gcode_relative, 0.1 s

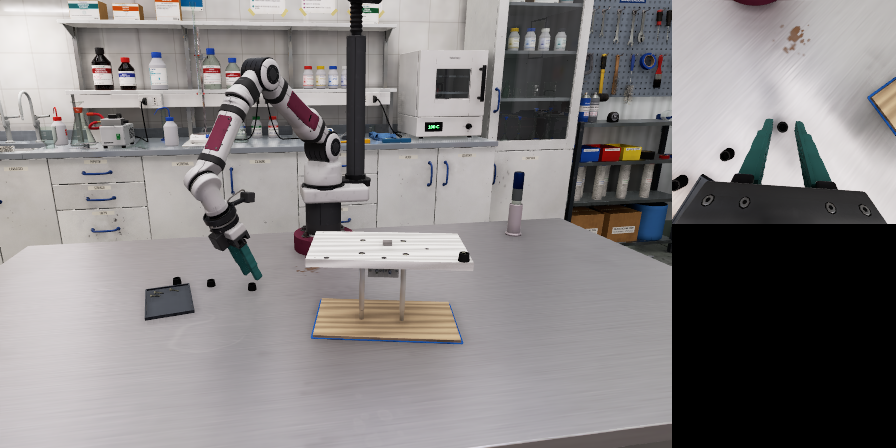R 262 -202 45, -26 34 -91, 80 60 0, 32. Camera 1274 -168 449, -95 15 -28, 16 99 -1

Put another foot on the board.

G91 G1 X-0.5 Y0.1 Z-3.3
